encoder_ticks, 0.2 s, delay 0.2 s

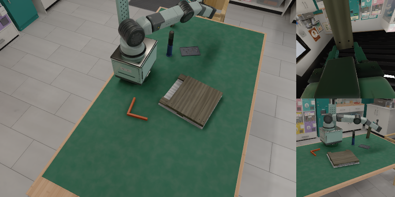R joints -55 84 18 37 71 100 61, 116 603 277, -96 25 12, -25 -97 0, 51. Camera 463 -848 1108, -23 51 -83, 91 41 0
1425,3009,2255,2469,2853,3189,2745,51

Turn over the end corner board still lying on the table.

1430,2949,2146,2439,2731,3162,2768,40
